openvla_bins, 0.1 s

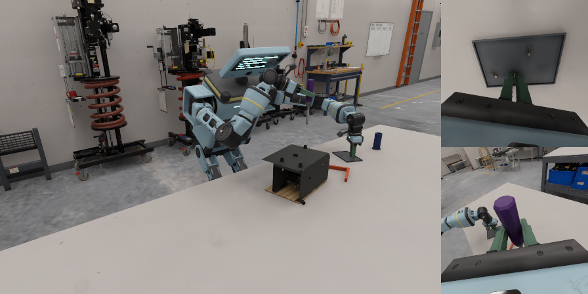R 405 -234 1209, 94 33 8, -4 35 -94, 27. L 757 44 1552, 8 94 34, 14 -35 93, 9. Base. Camera 624, -4 -94 -35

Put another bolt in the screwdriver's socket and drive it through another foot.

128 128 128 128 128 128 0 128 128 128 128 128 128 14 128 128 128
